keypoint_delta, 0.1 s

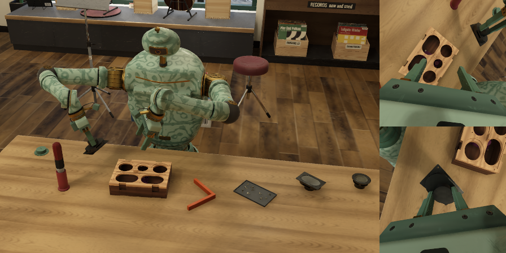R -411 959 1529, 36 93 -5, 38 -20 -90, 42. L -183 877 1410, -43 90 7, -29 -21 93, 77. Base. Camera 1089, 0 50 87, 100 -1 0

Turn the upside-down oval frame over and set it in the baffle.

R515474488550481479543469503 L540486498436442504463494515 B500500500
